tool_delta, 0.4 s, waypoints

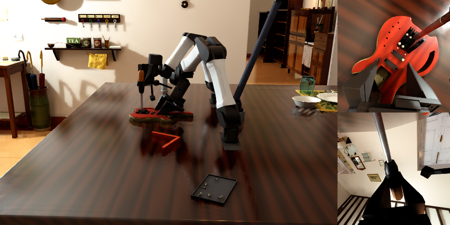R -133 340 1619, -30 -5 -95, 96 -2 -30, 27. L -49 462 1594, -51 85 -13, -26 0 97, 72. Camera 1262, 0 28 96, 100 -1 0

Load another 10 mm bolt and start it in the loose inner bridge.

R500500500500500500490 L500500500500500500501
